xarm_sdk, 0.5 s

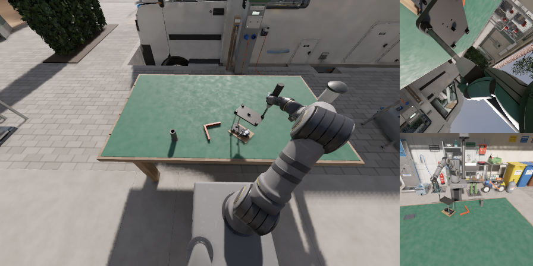R 608 -221 333, 95 -28 -13, 26 95 -15, 0, tips 30 52 87, 16 28 62, 5 28 61. Base. Head 1 55. Camera 11 160 799, 58 1 -82, 2 -100 0
arm.set_servo_cartesian([608.0, -221.1, 333.1, -131.0, 78.8, -147.0])
arm.set_gripper_position(0)
arm.move_thumb(29.9, 52.0, 87.2)
arm.move_index(16.3, 28.5, 61.6)
arm.move_middle(4.6, 27.5, 60.9)
base.move(0.0, 0.0, 0.0)
head.move(1.1, 54.9)

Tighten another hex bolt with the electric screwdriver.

arm.set_servo_cartesian([607.6, -221.1, 328.8, -131.7, 79.0, -147.8])
arm.move_thumb(28.2, 62.3, 80.4)
arm.move_index(17.5, 38.6, 43.7)
arm.move_middle(4.9, 37.5, 46.0)
base.move(0.0, -0.1, 0.0)
